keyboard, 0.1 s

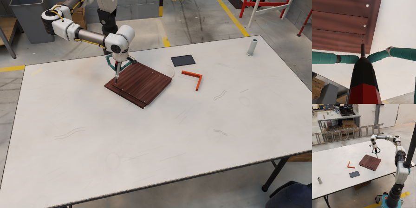R -215 895 998, -27 95 16, -84 -15 -53, 18, tips 0 -17 167, 14 5 167, -13 6 167. Base. Camera 1783, 1 76 66, 100 -1 0

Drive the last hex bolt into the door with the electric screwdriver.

> f3 x15
